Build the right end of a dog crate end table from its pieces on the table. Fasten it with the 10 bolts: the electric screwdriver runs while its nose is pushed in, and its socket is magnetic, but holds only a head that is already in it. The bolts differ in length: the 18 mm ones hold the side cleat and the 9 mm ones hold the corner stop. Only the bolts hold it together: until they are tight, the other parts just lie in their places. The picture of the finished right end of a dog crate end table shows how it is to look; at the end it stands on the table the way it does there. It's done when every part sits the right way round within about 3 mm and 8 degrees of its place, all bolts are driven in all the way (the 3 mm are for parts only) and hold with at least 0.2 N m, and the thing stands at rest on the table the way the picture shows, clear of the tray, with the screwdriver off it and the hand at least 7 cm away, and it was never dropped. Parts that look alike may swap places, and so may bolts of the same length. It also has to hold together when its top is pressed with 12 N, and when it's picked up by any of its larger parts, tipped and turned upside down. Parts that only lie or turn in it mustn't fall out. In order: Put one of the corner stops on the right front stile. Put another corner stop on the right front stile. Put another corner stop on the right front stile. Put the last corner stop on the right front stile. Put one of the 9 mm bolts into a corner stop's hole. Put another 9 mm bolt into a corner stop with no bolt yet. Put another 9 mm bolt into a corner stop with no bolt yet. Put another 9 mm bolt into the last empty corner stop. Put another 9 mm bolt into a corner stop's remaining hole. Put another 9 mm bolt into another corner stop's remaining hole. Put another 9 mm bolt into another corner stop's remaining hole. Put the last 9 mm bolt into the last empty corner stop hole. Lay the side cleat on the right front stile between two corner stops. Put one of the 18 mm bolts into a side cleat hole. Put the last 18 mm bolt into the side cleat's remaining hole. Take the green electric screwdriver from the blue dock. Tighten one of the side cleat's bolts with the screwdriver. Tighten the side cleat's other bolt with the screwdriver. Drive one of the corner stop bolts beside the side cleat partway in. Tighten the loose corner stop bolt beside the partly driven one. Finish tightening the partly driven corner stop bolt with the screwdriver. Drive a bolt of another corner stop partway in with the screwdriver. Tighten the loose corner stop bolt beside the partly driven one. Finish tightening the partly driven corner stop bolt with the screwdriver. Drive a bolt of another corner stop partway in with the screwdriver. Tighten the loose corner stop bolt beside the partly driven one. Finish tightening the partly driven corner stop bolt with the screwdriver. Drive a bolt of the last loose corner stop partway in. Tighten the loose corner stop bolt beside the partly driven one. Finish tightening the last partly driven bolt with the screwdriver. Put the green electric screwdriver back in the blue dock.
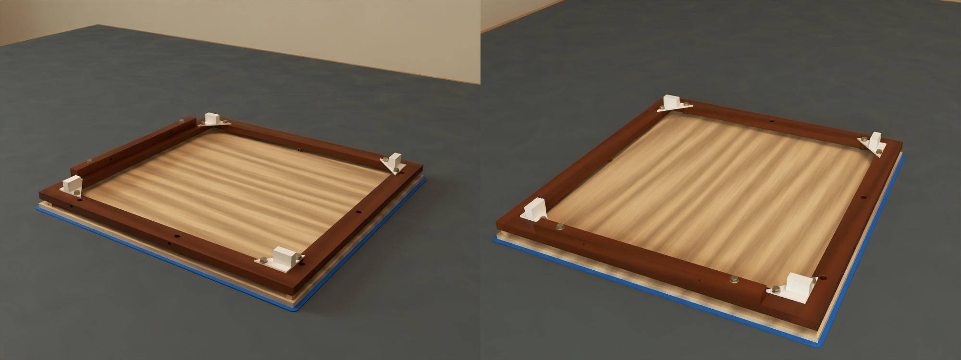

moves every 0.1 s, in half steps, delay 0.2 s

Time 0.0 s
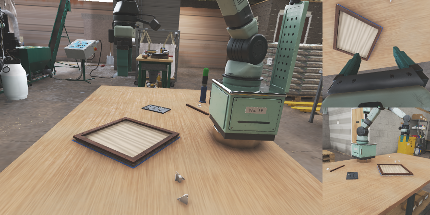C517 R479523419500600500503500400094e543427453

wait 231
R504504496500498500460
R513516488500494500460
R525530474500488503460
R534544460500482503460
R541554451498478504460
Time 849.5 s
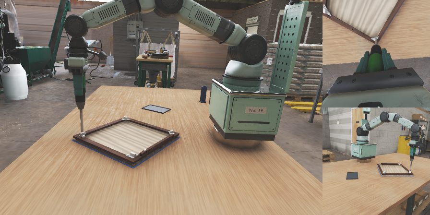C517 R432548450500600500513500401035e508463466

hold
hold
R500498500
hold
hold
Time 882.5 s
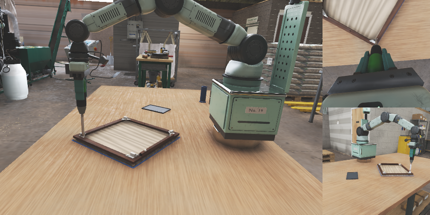C517 R434552447500600500513500401035e509464464

hold
R500508500
hold
R500508503
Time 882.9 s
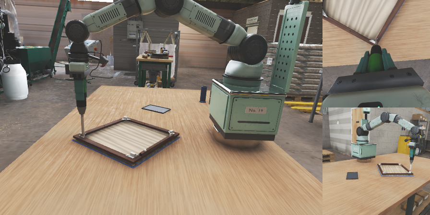C517 R434552447500600500513500401035e509464464

R501508501
hold
R500508500
hold
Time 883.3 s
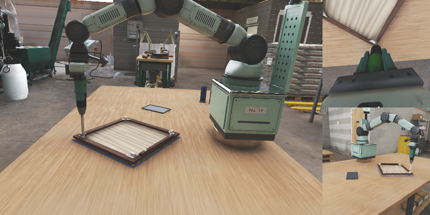C517 R434553447500600499513499401035e509464464

hold
hold
hold
hold
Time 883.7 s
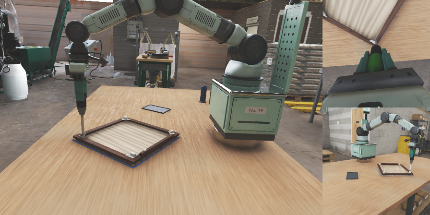C517 R434553447500600500513500401035e508464464

hold
hold
hold
hold
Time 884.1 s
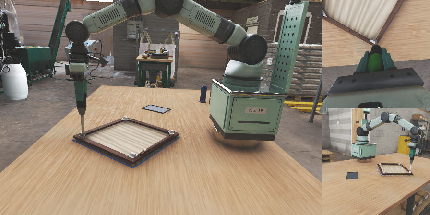C517 R434553447500600500513500401035e508464464

hold
hold
hold
hold
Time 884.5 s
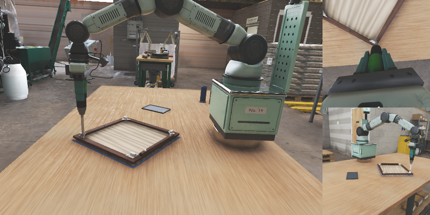C517 R434553447500600500513500401035e508464464

hold
hold
hold
hold
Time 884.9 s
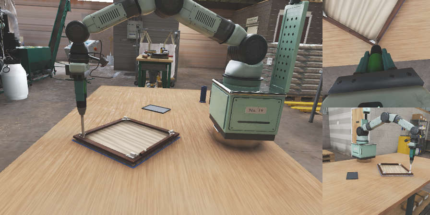C517 R434553447500600500513500401035e508464464

hold
hold
hold
hold
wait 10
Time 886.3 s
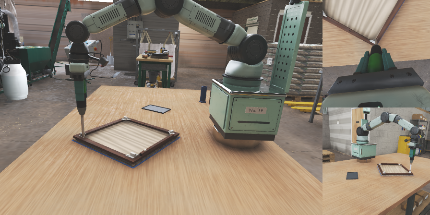C517 R434553447500600500513500401035e508464464

hold
hold
hold
hold
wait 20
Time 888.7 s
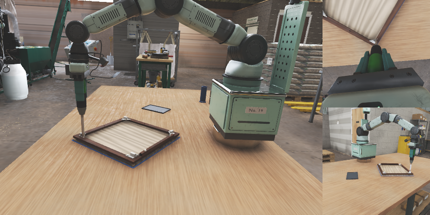C517 R434553447500600500513500401035e508464464

hold
hold
hold
hold
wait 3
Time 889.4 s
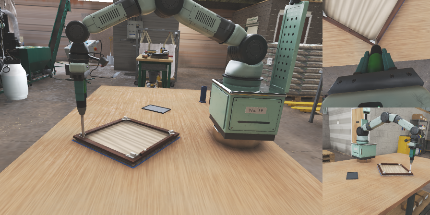C517 R434553447500600500513500401035e508464464

hold
hold
hold
hold
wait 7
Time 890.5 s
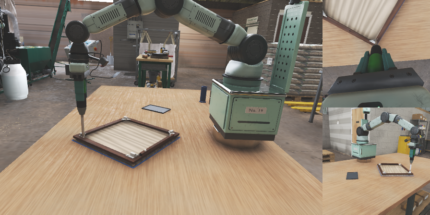C517 R434553447500600500513500401035e508464464

hold
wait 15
R500498500
R501488499
R501484499
